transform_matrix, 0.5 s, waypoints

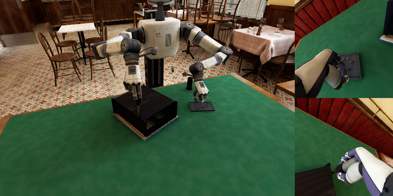R 694 -350 1012, -2 5 -100, 96 -28 -3, 25, tips 17 23 124, 24 62 126, 5 64 126, -10 43 56, -22 42 51. L 563 65 782, 2 -16 -99, -99 -11 0, 1, tips 18 -35 106, 18 -59 108, 7 -43 74, -10 -40 66, -21 -39 59. Base. Camera 1361 -492 1441, -80 22 -55, 29 96 -4
right matrix: 0.282 0.959 -0.017 0.694 0.958 -0.281 0.048 -0.350 0.041 -0.030 -0.999 1.012; gripper: 0.025; thumb: 0.017 0.023 0.124; index: 0.024 0.062 0.126; middle: 0.005 0.064 0.126; ring: -0.010 0.043 0.056; little: -0.022 0.042 0.051
left matrix: 0.107 -0.994 0.017 0.563 -0.981 -0.109 -0.160 0.065 0.161 0.000 -0.987 0.782; gripper: 0.001; thumb: 0.018 -0.035 0.106; index: 0.018 -0.059 0.108; middle: 0.007 -0.043 0.074; ring: -0.010 -0.040 0.066; little: -0.021 -0.039 0.059
base: 0.000 0.000 0.000

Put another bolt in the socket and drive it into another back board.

right matrix: 0.282 0.959 -0.013 0.693 0.958 -0.281 0.049 -0.349 0.043 -0.026 -0.999 1.033; gripper: 0.010; thumb: 0.019 0.049 0.116; index: 0.022 0.050 0.122; middle: 0.005 0.050 0.119
left matrix: 0.107 -0.994 0.018 0.563 -0.981 -0.108 -0.161 0.066 0.162 -0.001 -0.987 0.783
